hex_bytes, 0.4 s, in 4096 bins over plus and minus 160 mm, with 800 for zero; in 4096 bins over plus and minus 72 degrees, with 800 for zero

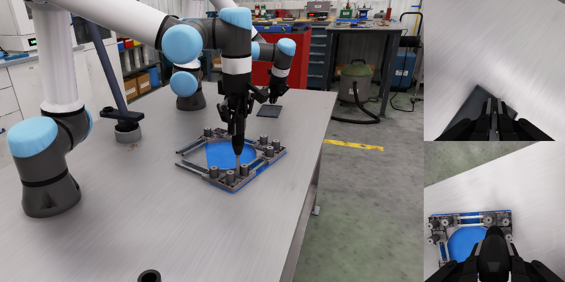R 55 340 807, 0 100 1, -70 1 -72, 34. L 270 480 1433, -9 92 37, 97 0 25, 7. Camera 1283, -2 43 90, 100 4 0

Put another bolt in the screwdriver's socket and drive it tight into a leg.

7F57FE7D2800800800B63800800800800800800E67
